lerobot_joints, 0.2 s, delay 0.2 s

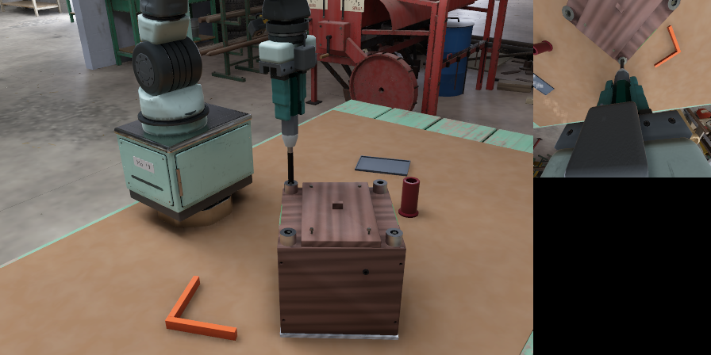R joints 4 7 1 120 0 53 -2, 363 -50 351, 0 1 -100, -2 -100 -1, 29. Camera 890 -694 634, -61 66 -45, 75 66 -4
{"j1.pos": 4.3, "j2.pos": 6.9, "j3.pos": 1.0, "j4.pos": 119.9, "j5.pos": 0.4, "j6.pos": 53.1, "j7.pos": -2.3, "grip.pos": 31}

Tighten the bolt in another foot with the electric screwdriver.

{"j1.pos": 4.3, "j2.pos": 7.1, "j3.pos": 1.0, "j4.pos": 120.1, "j5.pos": 0.4, "j6.pos": 52.7, "j7.pos": -2.4, "grip.pos": 0}
